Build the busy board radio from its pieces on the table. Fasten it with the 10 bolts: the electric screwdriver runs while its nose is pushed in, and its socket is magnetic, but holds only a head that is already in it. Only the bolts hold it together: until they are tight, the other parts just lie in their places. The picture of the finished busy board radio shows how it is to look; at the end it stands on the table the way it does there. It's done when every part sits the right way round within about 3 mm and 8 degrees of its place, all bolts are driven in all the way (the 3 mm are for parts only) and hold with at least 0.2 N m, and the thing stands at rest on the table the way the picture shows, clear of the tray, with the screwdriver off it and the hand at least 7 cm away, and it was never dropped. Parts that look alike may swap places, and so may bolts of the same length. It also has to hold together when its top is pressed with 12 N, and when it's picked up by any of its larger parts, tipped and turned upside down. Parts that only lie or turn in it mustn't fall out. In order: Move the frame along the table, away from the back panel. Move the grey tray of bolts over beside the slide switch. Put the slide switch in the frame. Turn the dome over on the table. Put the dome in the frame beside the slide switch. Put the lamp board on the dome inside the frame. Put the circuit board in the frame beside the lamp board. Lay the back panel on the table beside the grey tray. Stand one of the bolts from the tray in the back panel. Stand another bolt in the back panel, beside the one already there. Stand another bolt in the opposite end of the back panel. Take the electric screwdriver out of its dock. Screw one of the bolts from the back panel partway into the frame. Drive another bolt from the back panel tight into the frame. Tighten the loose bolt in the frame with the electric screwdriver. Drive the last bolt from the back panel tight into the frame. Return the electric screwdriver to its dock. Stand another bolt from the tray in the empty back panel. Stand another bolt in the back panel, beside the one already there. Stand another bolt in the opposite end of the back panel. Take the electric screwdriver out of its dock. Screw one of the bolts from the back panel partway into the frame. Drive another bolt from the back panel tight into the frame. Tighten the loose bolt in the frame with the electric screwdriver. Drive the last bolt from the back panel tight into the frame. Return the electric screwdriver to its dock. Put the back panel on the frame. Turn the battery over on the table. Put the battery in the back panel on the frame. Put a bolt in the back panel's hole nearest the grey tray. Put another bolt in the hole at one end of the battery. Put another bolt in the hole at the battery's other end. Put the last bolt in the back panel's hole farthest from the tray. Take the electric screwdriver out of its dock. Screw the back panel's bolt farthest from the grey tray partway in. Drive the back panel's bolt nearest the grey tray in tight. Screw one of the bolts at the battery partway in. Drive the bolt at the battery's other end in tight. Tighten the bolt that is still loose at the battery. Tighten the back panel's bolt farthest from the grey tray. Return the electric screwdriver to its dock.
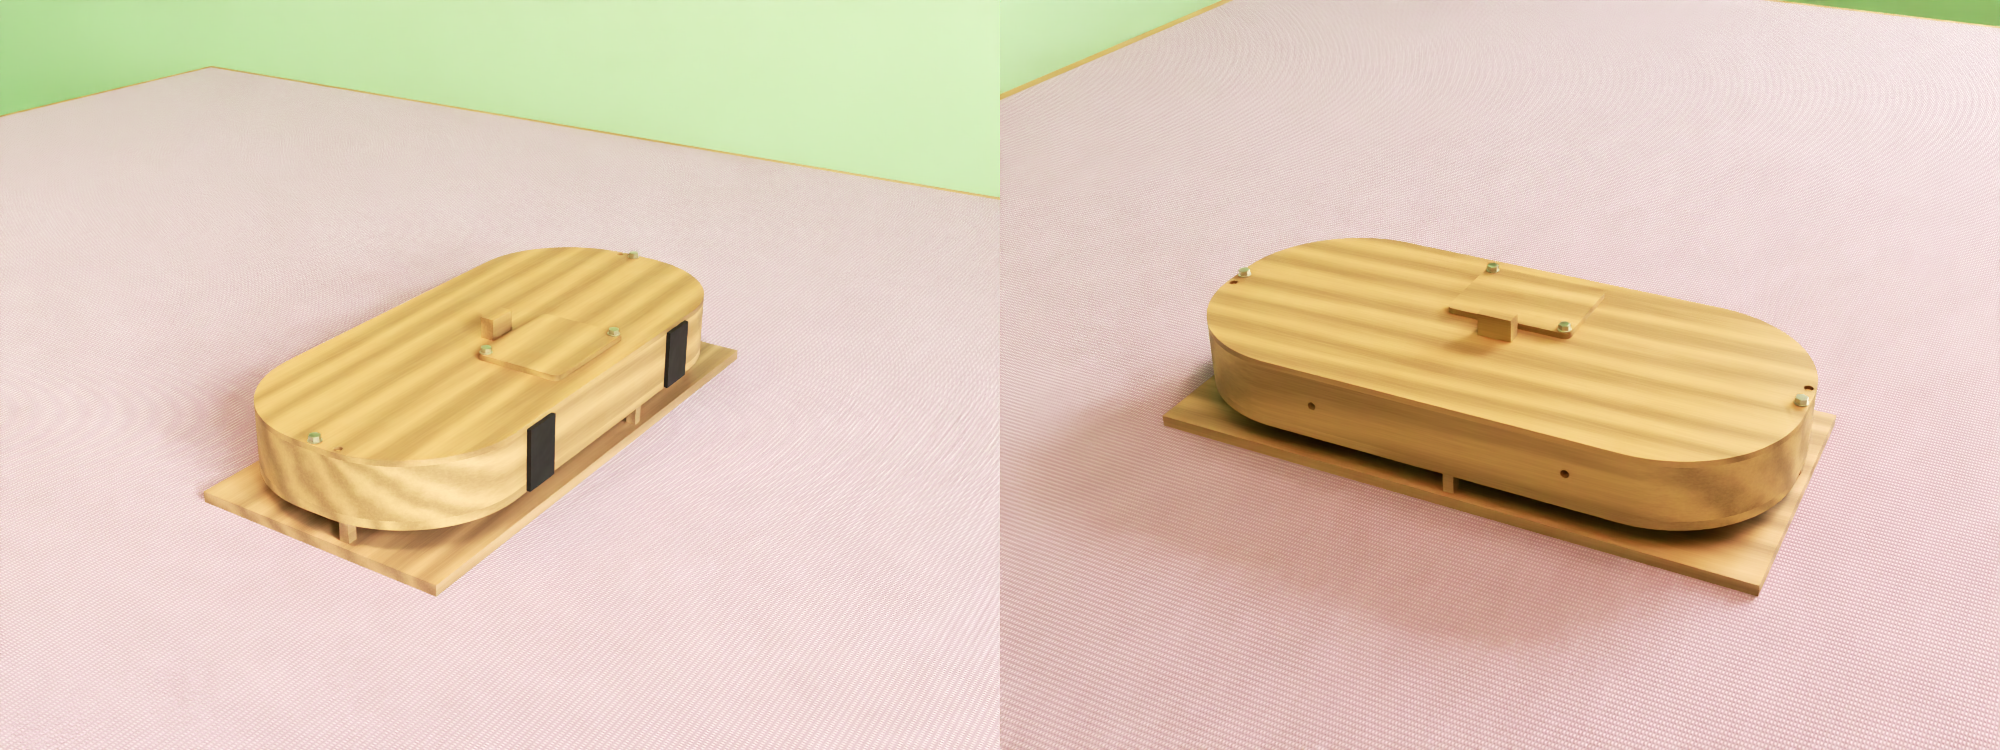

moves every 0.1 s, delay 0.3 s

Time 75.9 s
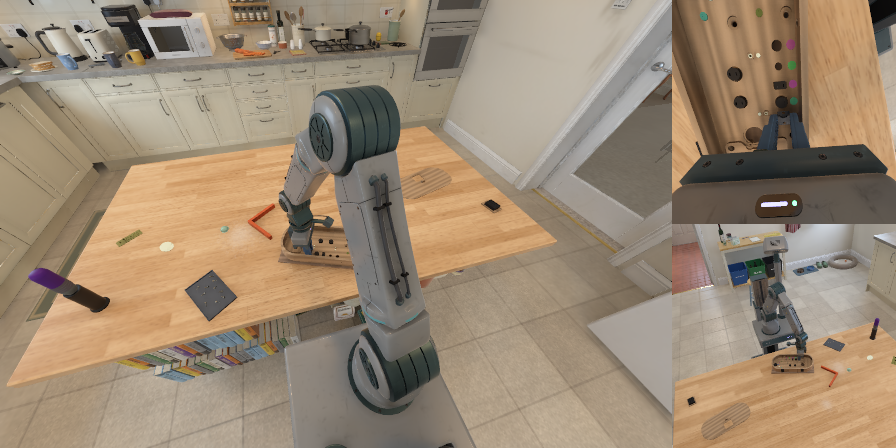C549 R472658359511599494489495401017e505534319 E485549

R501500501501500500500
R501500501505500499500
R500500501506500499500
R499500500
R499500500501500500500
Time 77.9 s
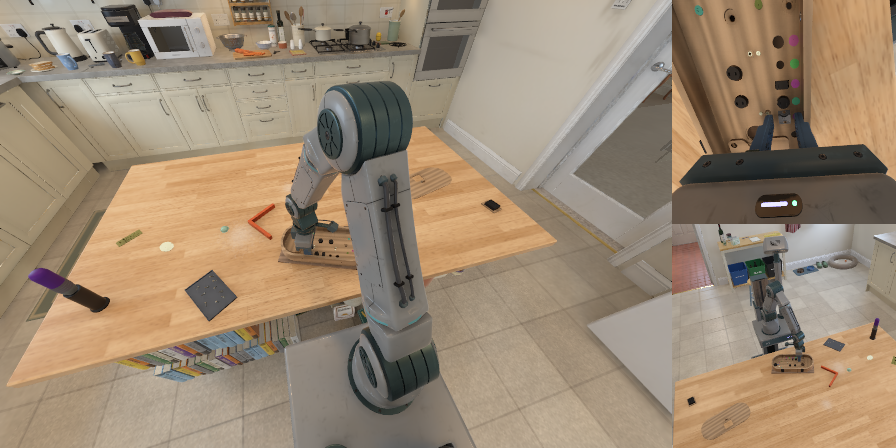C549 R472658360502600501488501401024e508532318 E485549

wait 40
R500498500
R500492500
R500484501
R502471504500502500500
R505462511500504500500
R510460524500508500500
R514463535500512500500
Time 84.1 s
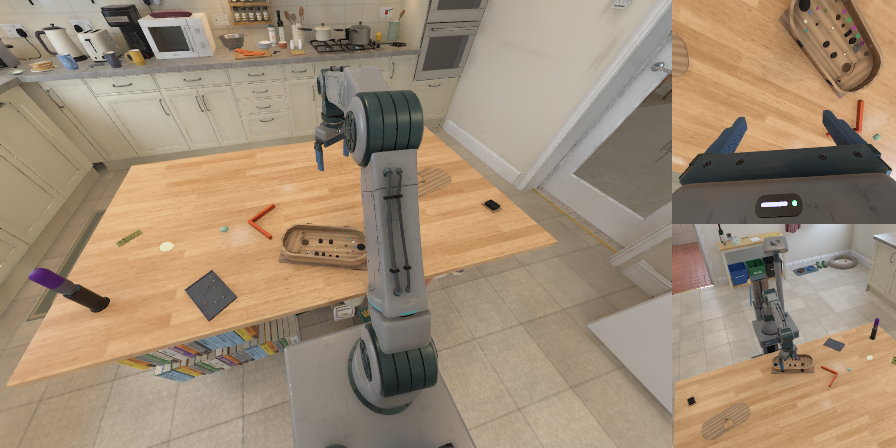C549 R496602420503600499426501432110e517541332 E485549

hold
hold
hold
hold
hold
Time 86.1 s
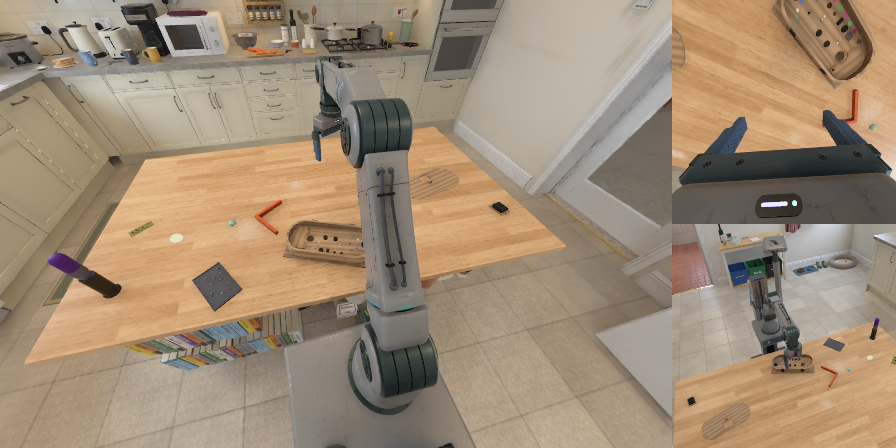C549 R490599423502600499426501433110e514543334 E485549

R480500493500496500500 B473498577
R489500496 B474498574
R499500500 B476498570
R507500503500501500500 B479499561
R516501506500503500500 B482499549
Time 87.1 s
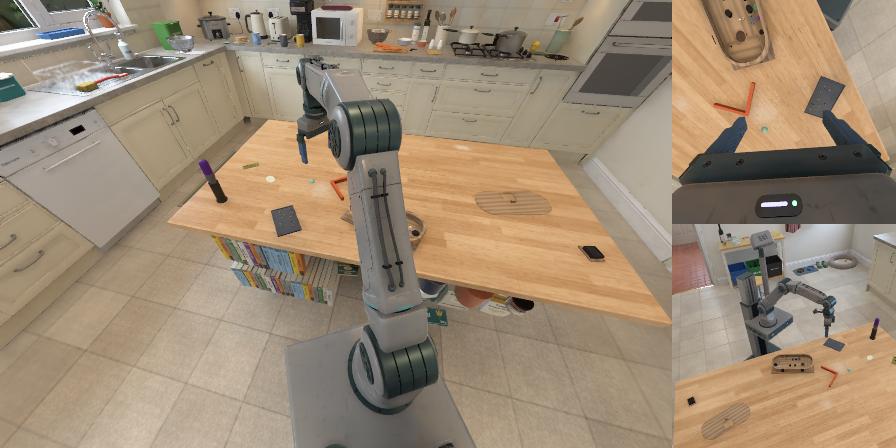C549 R484599421503600500429502430110e512543334 E485549

R497499499500500500500 B500500529
R480500495500497499500 B500500540
R474500494500495499500 B500500548
R475499493500495500500 B500500555
R478500494500496500500 B500500562
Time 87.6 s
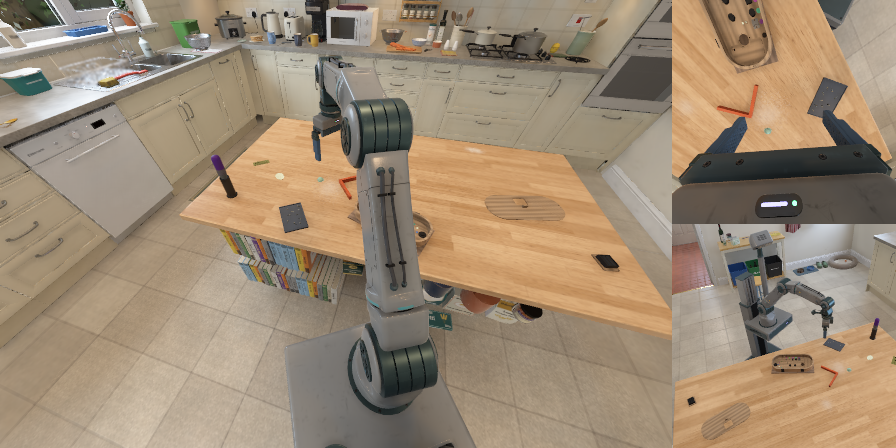C549 R492599423502600499425501434110e516542334 E485549

R480500494500497500500 B500500568
R481500494500497500500 B500500574
R483499495500497500500 B500500579
R485500496500497500500 B500500583
R488500496500498500500 B500500586
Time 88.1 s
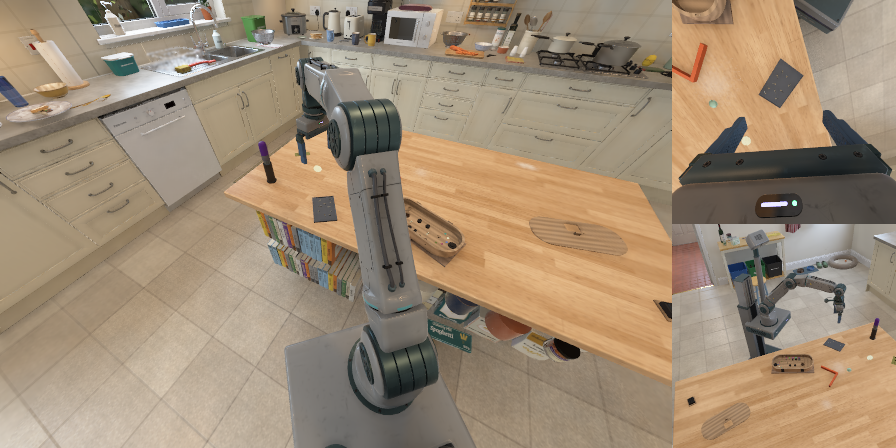C549 R481599420503600499430501428110e513542333 E485549

R491500496500498500500 B500500587
R493500497 B500500588
B500500586
R500500500 B500500584
R504499501 B500500580
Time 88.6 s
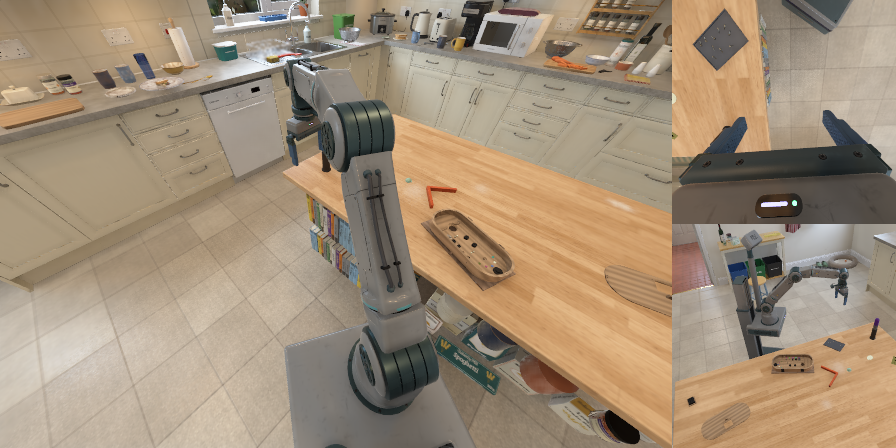C549 R473599417503600499433501425110e508543332 E485549

R508499503500501500500 B500500576
R511500504500502500500 B500500570
R513500504500503500500 B500500563
R515500505500503500500 B500500556
R519500505501503501500 B500500548
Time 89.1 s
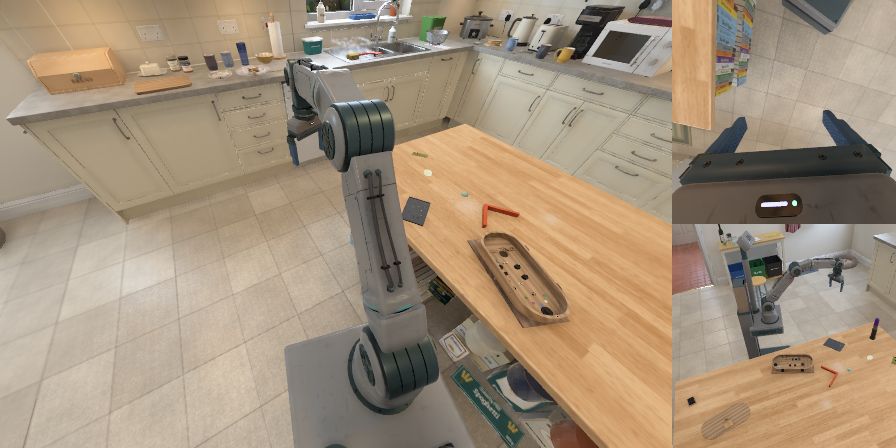C549 R475599418503600499433501426110e510543333 E485549

R521500506500504501500 B500500539
R523499506500504500500 B500500529
R525500507500504500500 B500500519
R526500506500504500500 B500500509
R526500506500505500500 B503500502
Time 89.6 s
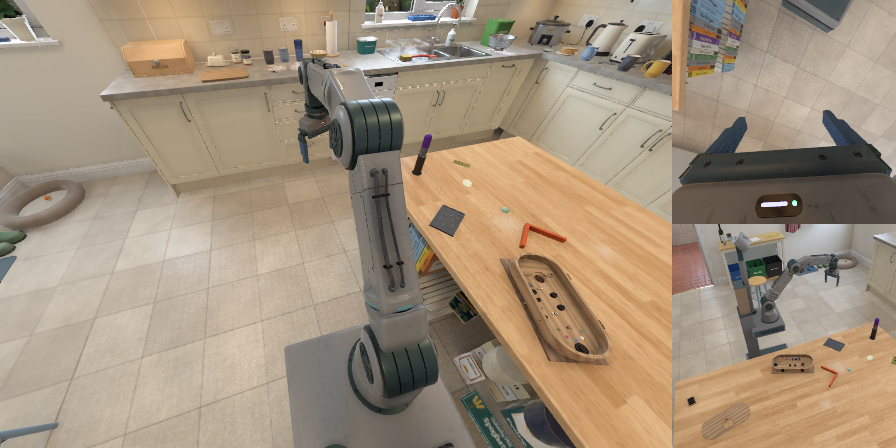C549 R484599421502600499428501430110e512542333 E485549

R522500505500504500500 B510500500
R515501504500503500500 B520500500
R508501502 B529500500
B538500500
B546500500
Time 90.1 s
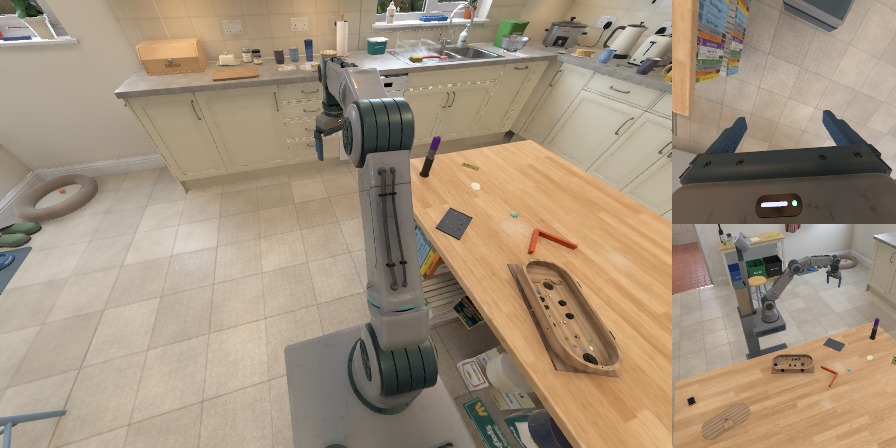C549 R497599424502600500423501436110e517542334 E485549

R500500501 B554500500
B560500500
B565500500
B569500500
B572500500
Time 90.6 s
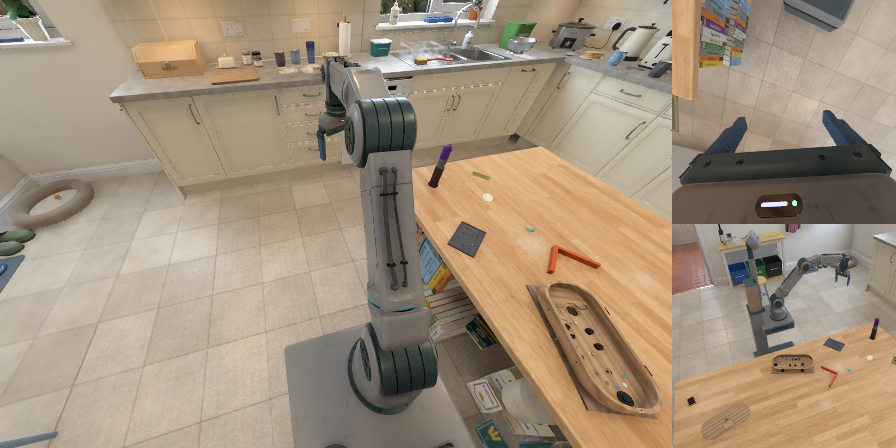C549 R498599424502600500423501436110e518542331 E485549

B574500501
B574500501
B573500500
B571500500
B567500500
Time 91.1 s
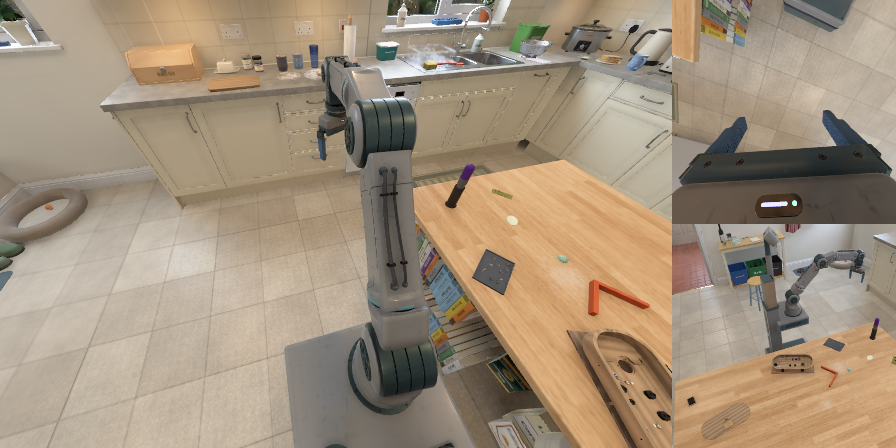C549 R498599424502600499423501436110e518542330 E485549

B562500500
B556500500
B550500500
B542500500
B533500500
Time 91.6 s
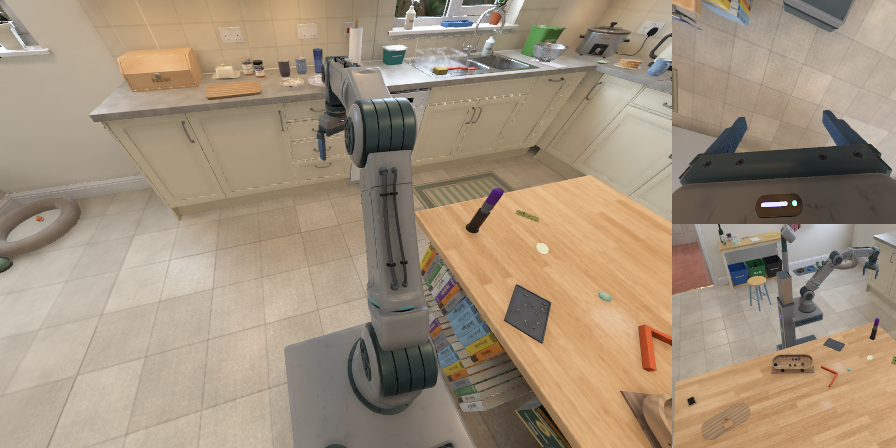C549 R498599424502600499423501436110e517542334 E485549

B524500500
B514500500
hold
R503499499 B500500494
R509499501500502500500 B500500485
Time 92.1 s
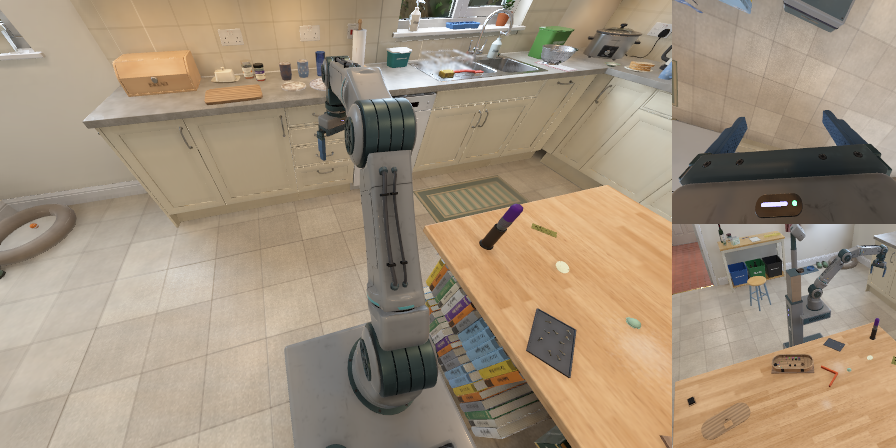C549 R498599424502600499423501436110e517543333 E485549

R518500504500503500500 B500500473
R526501505500504500500 B500500463
R528500503500505500500 B500500454
R526500503500505500500 B500500446
R524500503500504500500 B500500439
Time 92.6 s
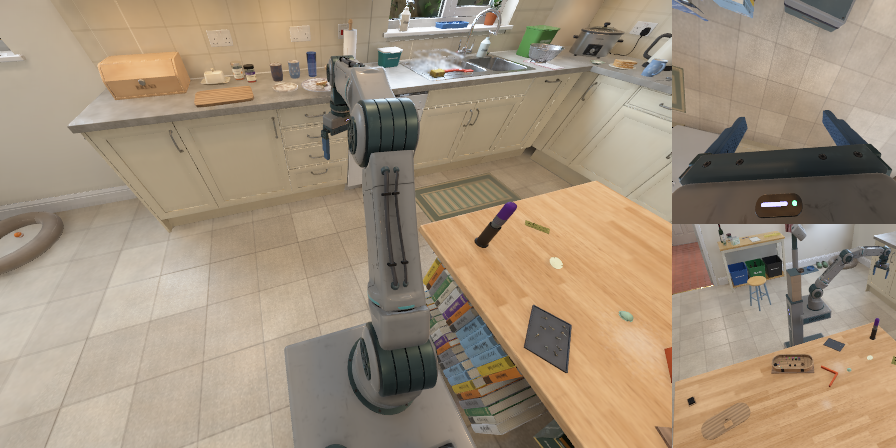C549 R504599426503600499421501439110e519543335 E485549

R522499502500504500500 B500500432
R520499501500504500500 B500500427
R518500501500503500500 B500500421
R516500501500502500500 B500500418
R514500501500502500500 B500500414
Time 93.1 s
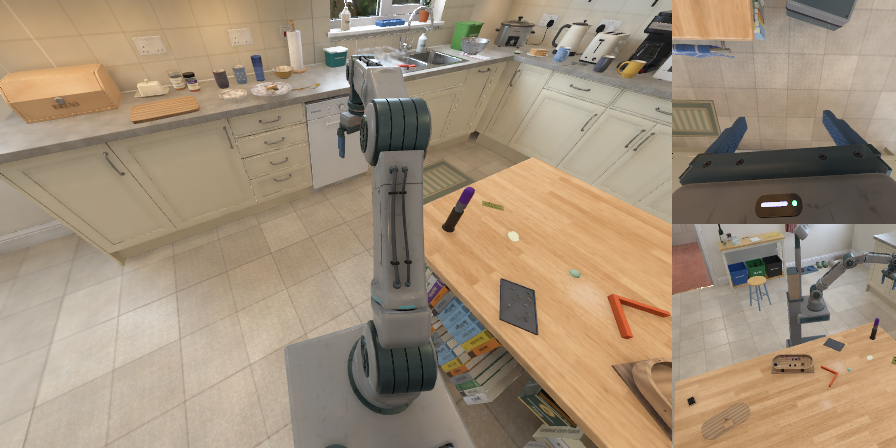C549 R516599427503600499417502445110e521543335 E485549

R510500501500502500500 B500500413
R507500500 B500500413
B500500414
R500500499 B500500416
R497500499 B500500419
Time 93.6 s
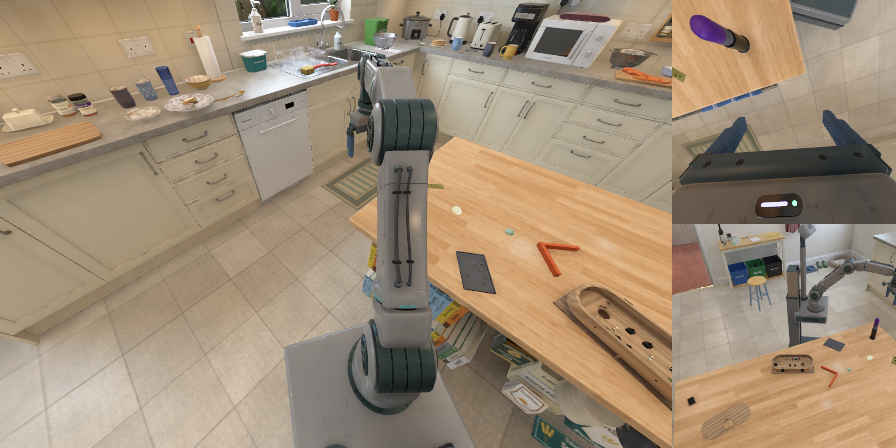C549 R523599428502600499415501448110e523543335 E485549

R494500500500499500500 B500500424
R490500500500498500500 B500500430
R486500499500498500500 B500500436
R483500499501497500500 B500500444
R481499499501497500500 B500500452
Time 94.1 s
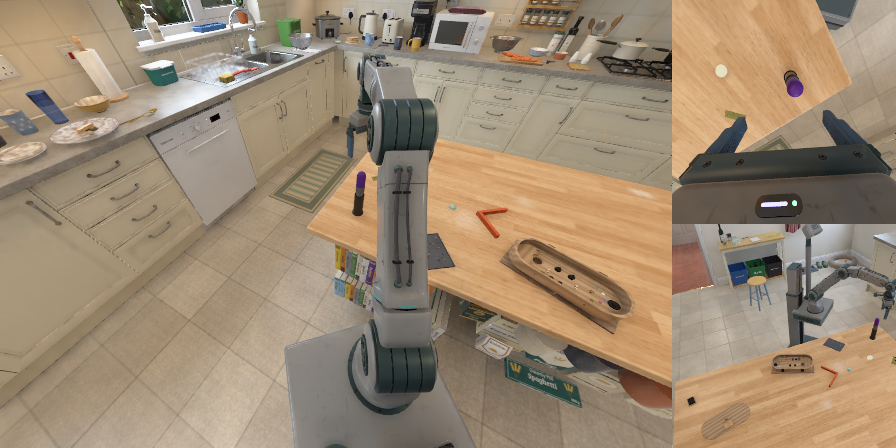C549 R522599428502600499415501447110e524543335 E485549

R478499498500496500500 B500500461
R476500497500496500500 B500500471
R474500497500496500500 B500500481
R474500496500496500500 B500500491
R476500496500495500500 B502500492
